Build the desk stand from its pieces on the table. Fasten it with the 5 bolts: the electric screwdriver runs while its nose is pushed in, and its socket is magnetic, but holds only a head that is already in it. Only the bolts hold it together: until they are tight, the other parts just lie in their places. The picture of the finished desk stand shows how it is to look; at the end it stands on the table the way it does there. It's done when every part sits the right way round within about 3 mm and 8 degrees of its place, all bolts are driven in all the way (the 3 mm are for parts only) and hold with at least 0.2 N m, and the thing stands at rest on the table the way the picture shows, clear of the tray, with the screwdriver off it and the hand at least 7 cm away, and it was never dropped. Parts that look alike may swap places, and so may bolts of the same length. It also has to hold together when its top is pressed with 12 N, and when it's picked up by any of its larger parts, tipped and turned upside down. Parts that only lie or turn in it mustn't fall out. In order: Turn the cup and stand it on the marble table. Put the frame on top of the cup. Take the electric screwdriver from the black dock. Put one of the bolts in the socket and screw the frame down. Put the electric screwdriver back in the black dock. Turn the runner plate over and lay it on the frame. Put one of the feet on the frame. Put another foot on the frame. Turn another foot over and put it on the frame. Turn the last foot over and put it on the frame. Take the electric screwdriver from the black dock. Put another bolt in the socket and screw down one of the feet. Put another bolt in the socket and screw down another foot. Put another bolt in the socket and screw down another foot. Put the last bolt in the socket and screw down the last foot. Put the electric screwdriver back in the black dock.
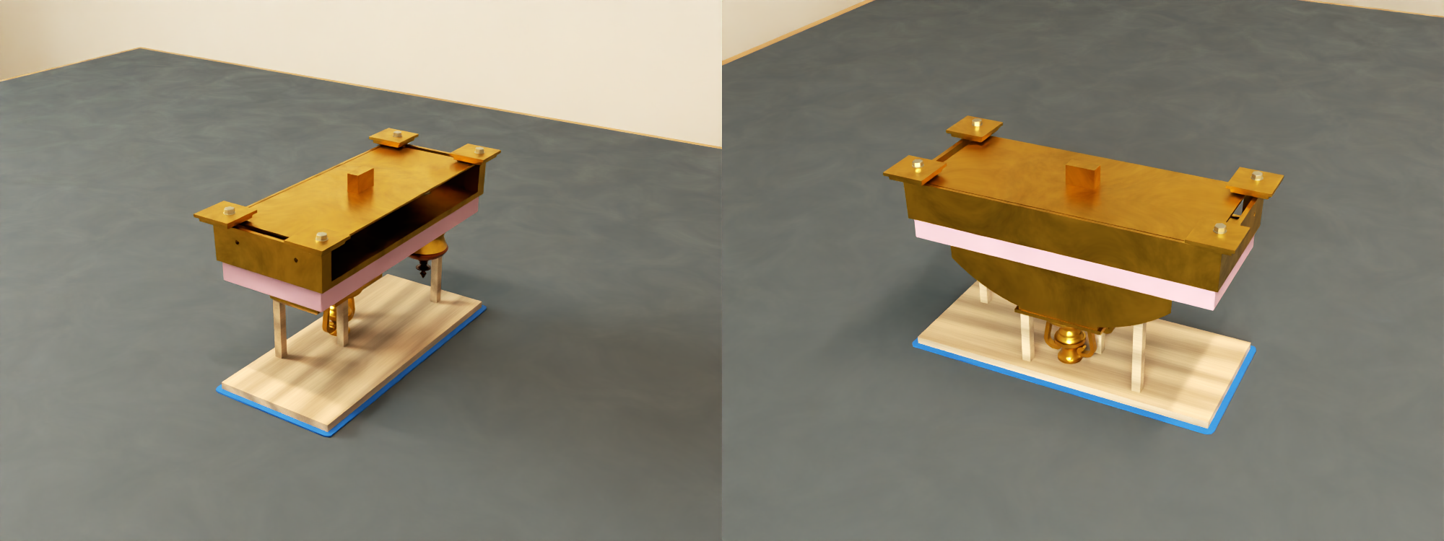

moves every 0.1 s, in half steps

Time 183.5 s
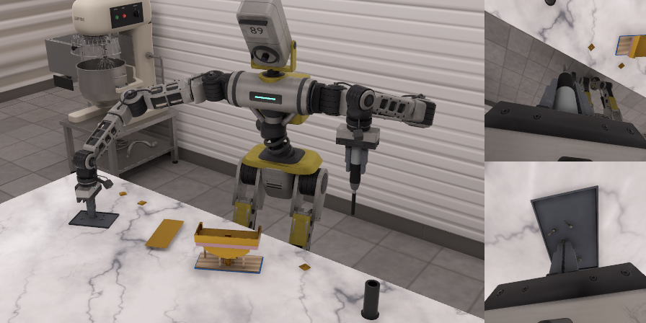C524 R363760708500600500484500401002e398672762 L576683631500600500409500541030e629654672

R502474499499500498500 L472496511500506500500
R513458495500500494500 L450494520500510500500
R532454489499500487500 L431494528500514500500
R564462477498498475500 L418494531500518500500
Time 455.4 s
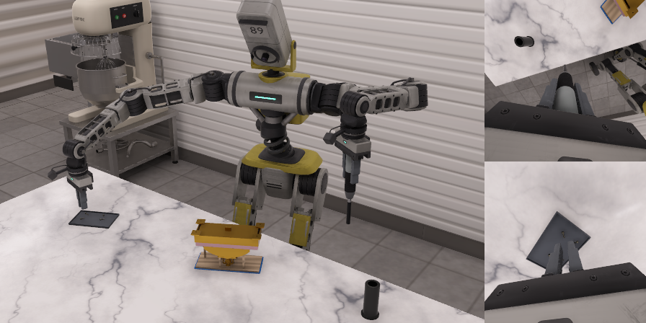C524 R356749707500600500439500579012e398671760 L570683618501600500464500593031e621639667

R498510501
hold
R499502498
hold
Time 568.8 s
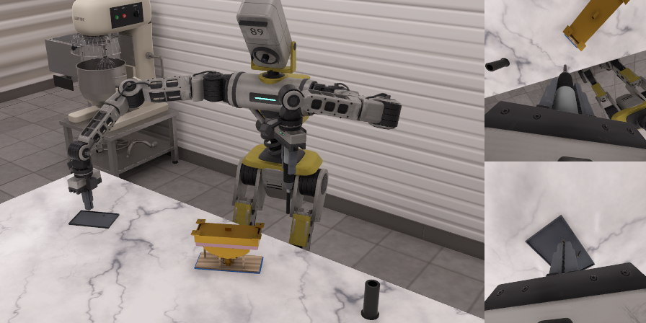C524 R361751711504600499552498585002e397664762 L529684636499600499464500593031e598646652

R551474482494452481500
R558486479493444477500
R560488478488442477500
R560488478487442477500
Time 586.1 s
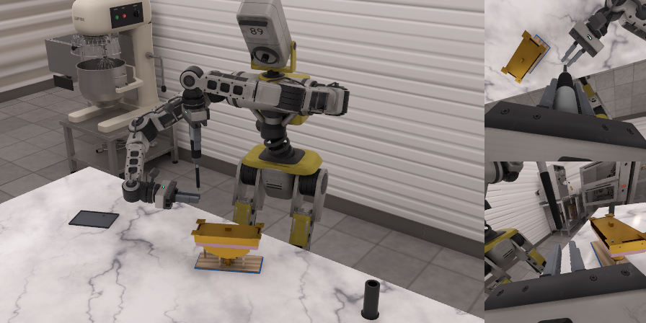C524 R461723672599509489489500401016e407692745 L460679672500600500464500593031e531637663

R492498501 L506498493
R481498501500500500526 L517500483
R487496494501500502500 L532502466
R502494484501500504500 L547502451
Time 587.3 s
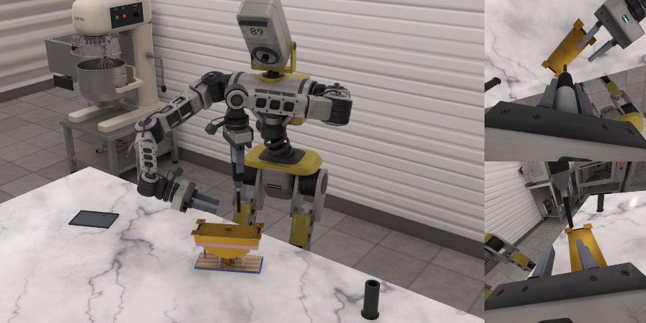C524 R478716643594532489488500401042e417685721 L494683636500600500464500593031e562642649

R552482430503504518500 L562504434
R553482427502504516500 L558506440
R559494433501502519500 L544508454
R568512443502502521500 L528510474
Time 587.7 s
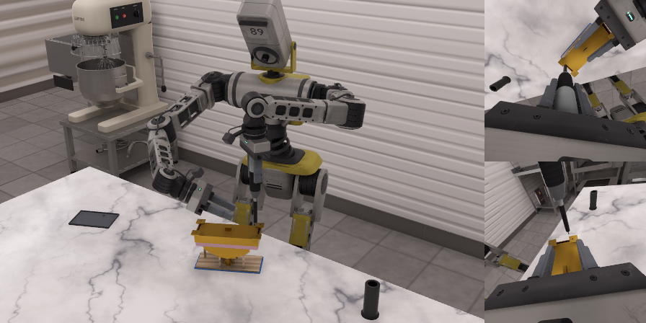C524 R489714630590543488487501401042e430679707 L504685625500600500464500593031e572644648

R564528461502502516500 L513508488
R557536481501502513500 L505508496
R540536493499502509500
R520530496500502506500 L501502502
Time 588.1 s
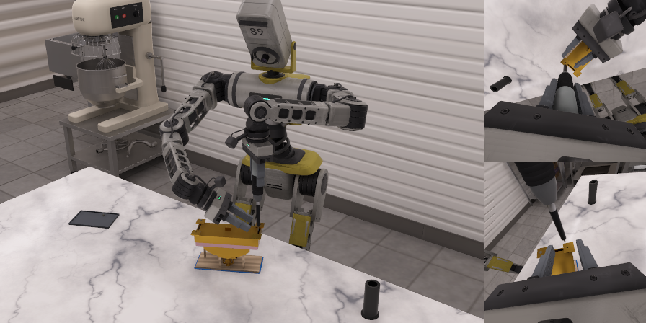C524 R502721624584552488485500401042e440679701 L506687624500600500464500593031e573646647

R507520497
R502512499
R500508500
R500504500
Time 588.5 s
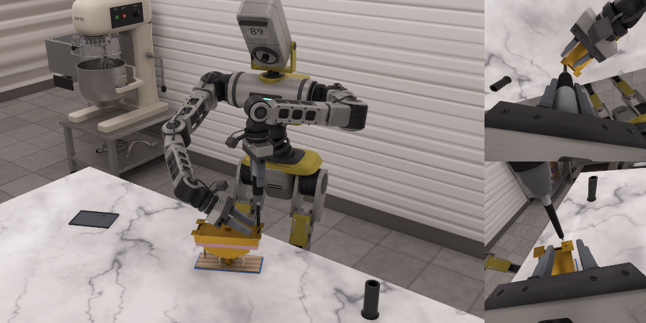C524 R502724624584553487485500401042e442680700 L506687624500600500464500593031e574646647

hold
hold
hold
hold
R500500500
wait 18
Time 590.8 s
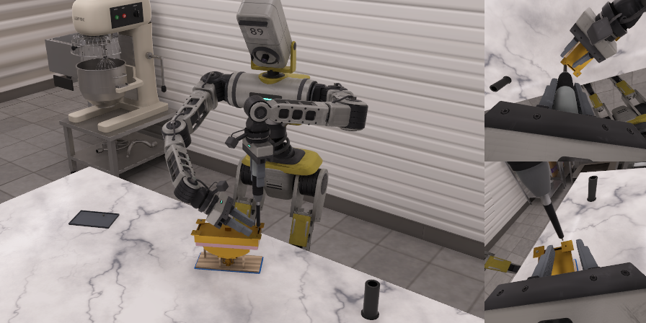C524 R502724624584553487485500401042e442680700 L506687624500600500464500593031e574646647

hold
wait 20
R504504500 L498500501
R514510498 L495508498
R520516496 L495514498
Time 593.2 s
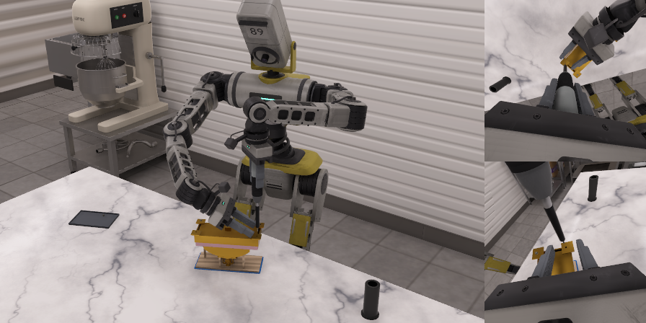C524 R504725624584553488485501401042e444681700 L506689624500600500464500593031e573646647

R521518494 L495514498
R517516495498498501500 L497510499
R512512497 L497506499
R506508500500500500500 L500504500
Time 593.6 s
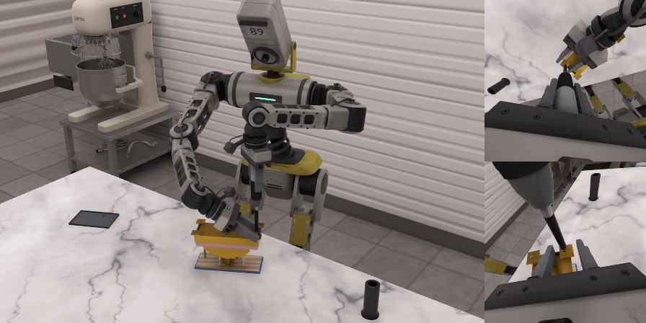C524 R507729623584553488486500401042e449682698 L505691623500600500464500593031e573647647

hold
L501500502
R500500500 L501502502
L500502500
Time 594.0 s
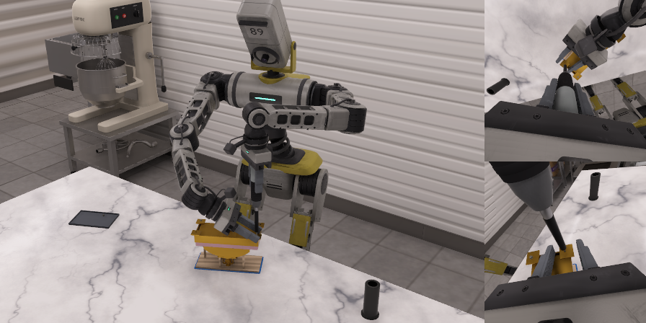C524 R508729623584553488485500401042e449682698 L505692623500600500464500593031e573648647

L500502500
hold
L501500502
hold
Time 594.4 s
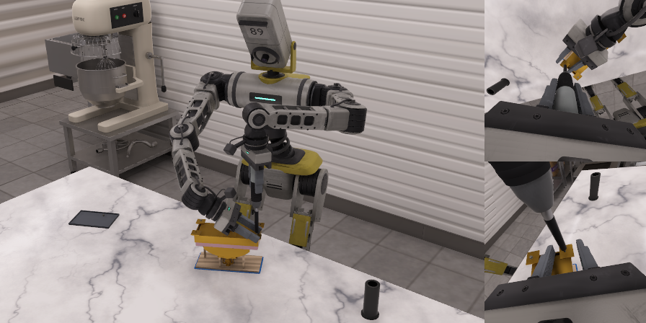C524 R508729623584553488486500401042e449682698 L505692624500600499464500593031e573648647

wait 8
L500498500
L500496500
L500494500
L498492501
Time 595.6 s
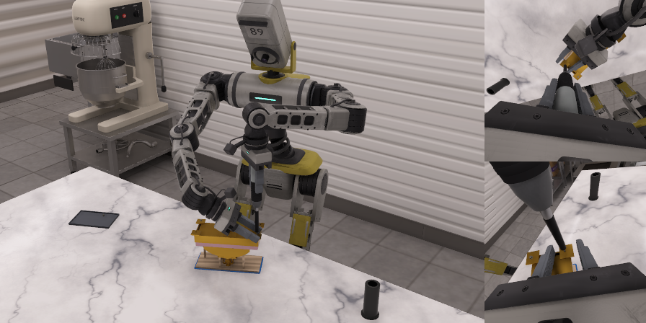C524 R508729623584553488486500401042e449682698 L505692623500600500464500593031e573648647

L498496501
hold
L500502500
hold
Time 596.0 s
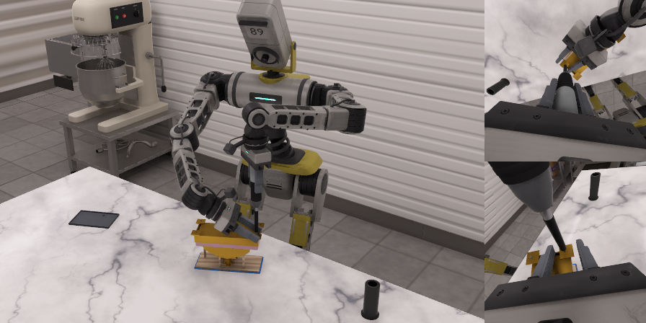C524 R508729623584553488486500401042e449682698 L505692624500600500464500593031e573648647

L500502500
L500502500
L501502502
hold
hold
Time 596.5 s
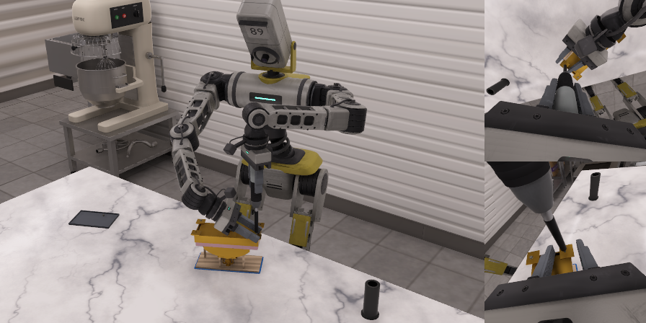C524 R508729623584553488486500401042e449682698 L505692624500600499464501593031e573648647

L500502500
hold
hold
hold
hold
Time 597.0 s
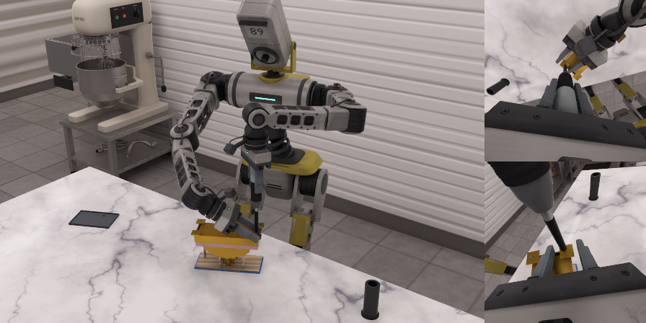C524 R508729623584553488486500401042e449682698 L505692624500600499464500593031e573648647

hold
L500500500
L499496498
L500494500
hold
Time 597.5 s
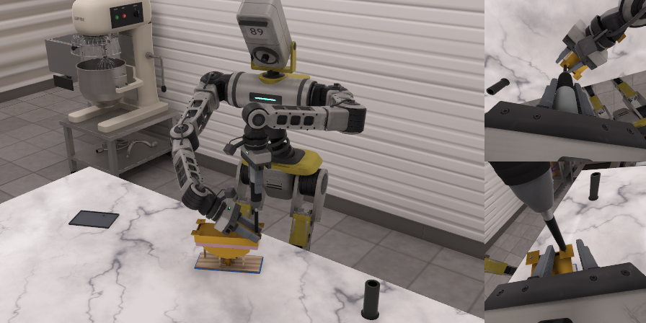C524 R508729623584553488486500401042e449682698 L505692623500600500464500593031e573648647

L501496502
L500500500
hold
L502500499
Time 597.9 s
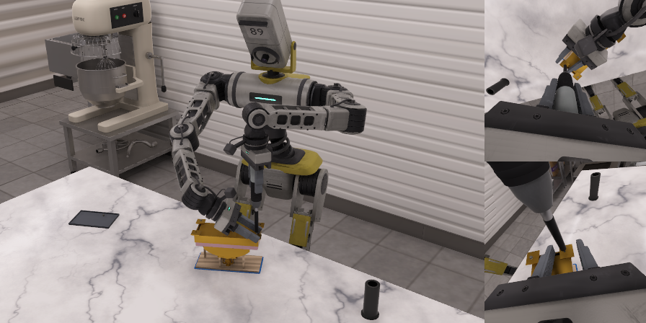C524 R508729623584553488486500401042e449682698 L505692624500600500464500593031e573648647

hold
L499498503
L497498503
L496498501
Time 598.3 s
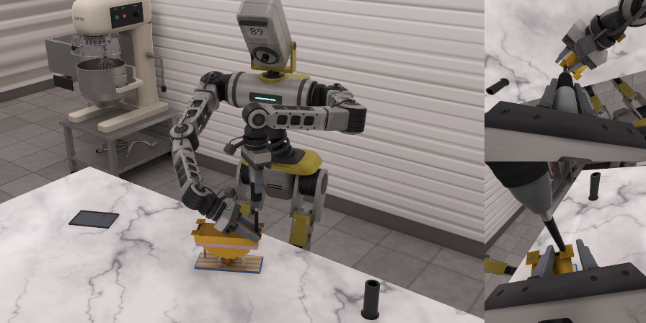C524 R508729623584553488486500401042e449682698 L505692624500600500464500593031e573648647

L497498499
L499498496501500502500
L501498497
L504500499
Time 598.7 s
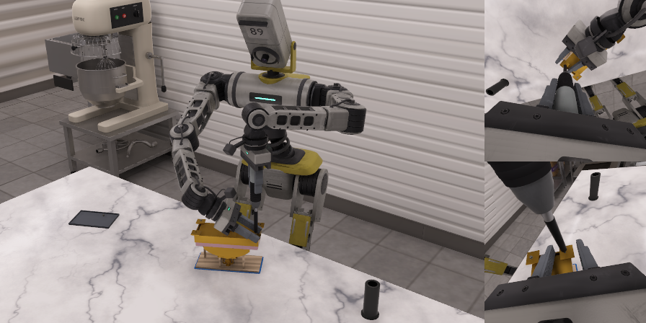C524 R508729623584553488486500401042e449682698 L505692623500600500464500593031e573648647

hold
L503498501
L501498502
L501500502
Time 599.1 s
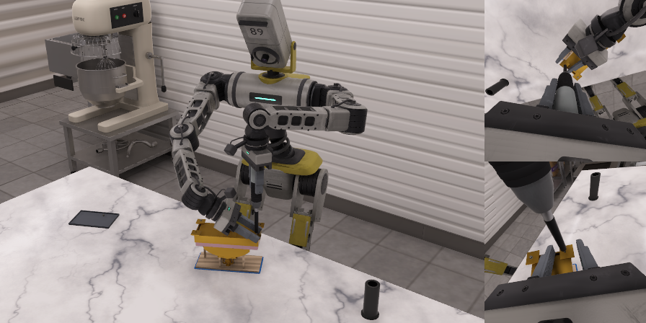C524 R508729623584553488486500401042e449682698 L505692623499600500464500593031e573648647

L498500501
hold
hold
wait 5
R501500502500500500494
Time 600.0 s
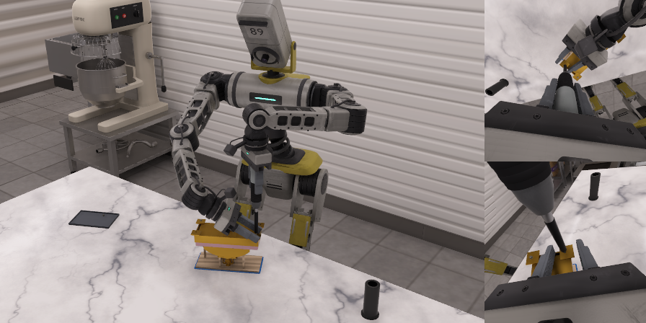C524 R508729623584553488486500401042e449682698 L505693624499600500464500593031e573648647

hold
R500500500 L503500501
hold
L500502500
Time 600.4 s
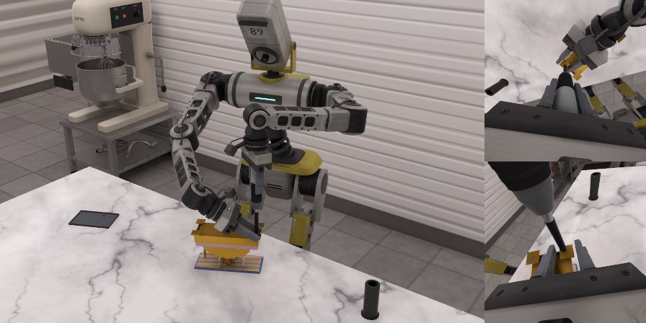C524 R508729623584553488485500401036e449682698 L505693624499600500464500593031e573649647

hold
L500502500
hold
L501500502
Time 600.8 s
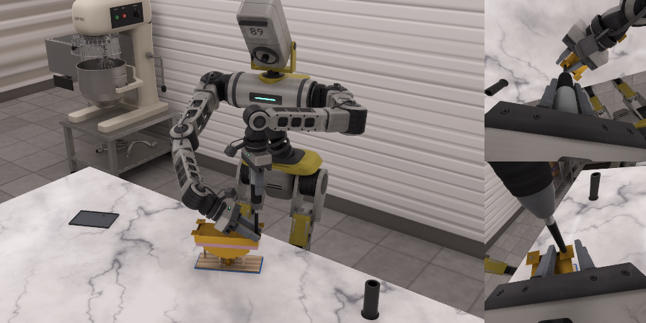C524 R508729623584553488486500401036e449682698 L505693624499600500464500593031e573649647

L501500502
hold
L500500500
R500500500500500500464
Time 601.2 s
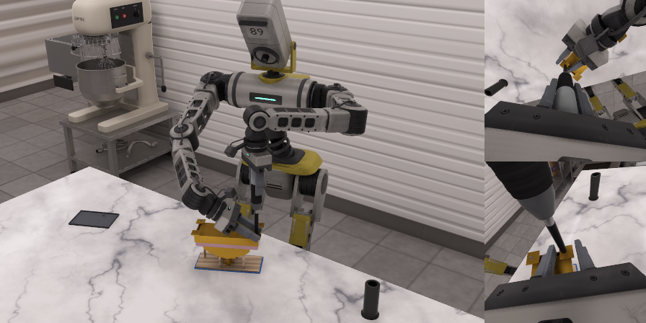C524 R508729623584553488486500401036e449682698 L505694624499600500464500593031e574649647

L500500500
L500502500
hold
hold
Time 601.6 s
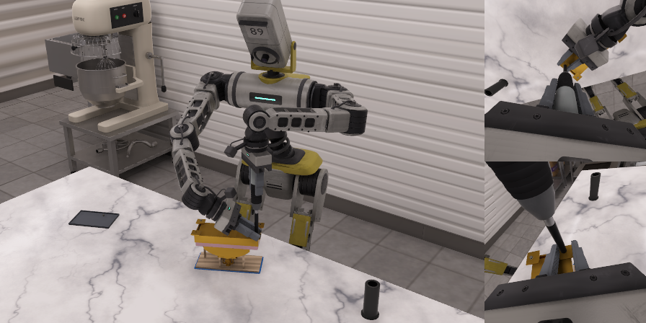C524 R508729623584553488486500401025e449682698 L505694624499600500464500593031e573649647

hold
hold
hold
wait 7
R500500500500500500514 L500500500
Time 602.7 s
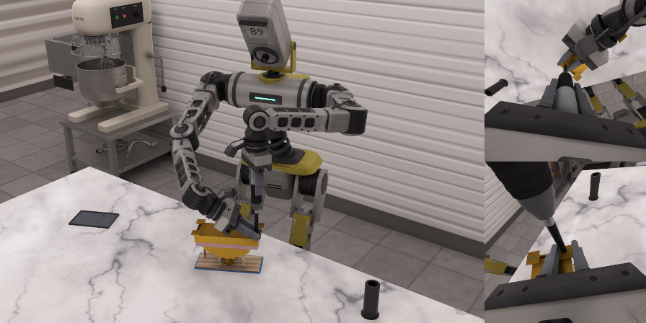C524 R508729623584553488486500401025e449682698 L505694624499600500464500593031e573649647

R500500500500500500511 L500496500
L500494500
hold
L500494500
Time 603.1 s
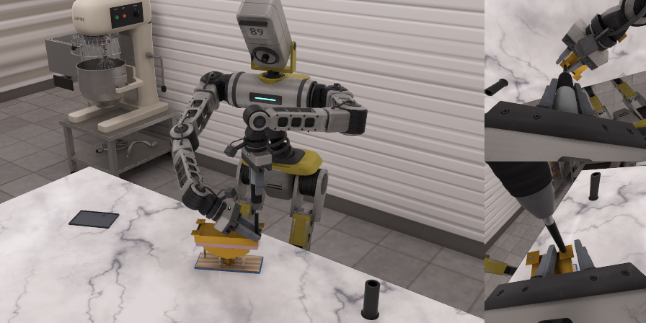C524 R508729623584553488486500401036e449682698 L505693624500600500464500593031e573649647

L499498498
L499500498
L500502500
R500500500500500500464
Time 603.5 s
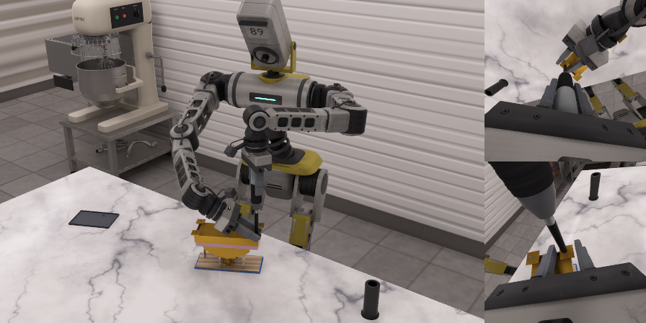C524 R508729623584553488486500401036e449682698 L505694624499600500464500593031e573649647

L501502502
hold
hold
hold
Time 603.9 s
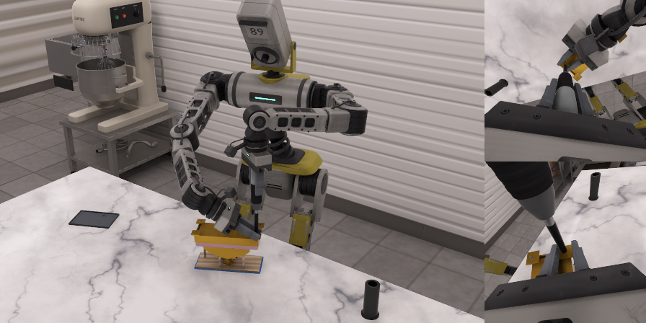C524 R508729623584553488486500401025e449682698 L505694624499600500464500593031e573649647

hold
hold
hold
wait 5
R500500500500500500514
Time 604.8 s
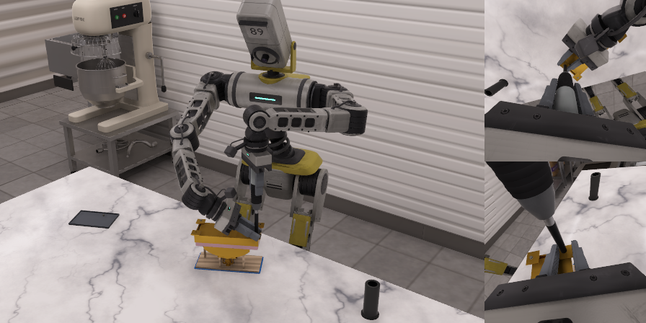C524 R508729623584553488486500401025e449682698 L505694624499600500464500593031e573649647

R500500500500500500511 L498498501
L496494501
L499494503
L503496501
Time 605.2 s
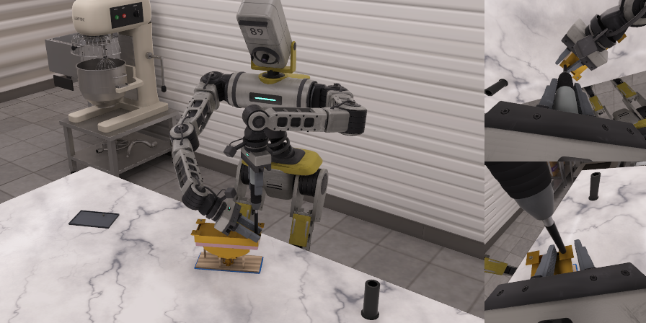C524 R508729623584553488486500401036e449682698 L505693624500600500464500593031e573649647

hold
L500502500
L500502500
L502500499
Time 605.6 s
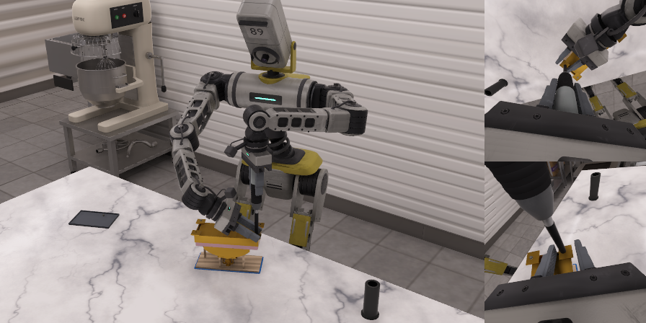C524 R508729623584553488486500401036e449682698 L505694624499600500464500593031e574649647

hold
L499500503
L496500501
L496500500
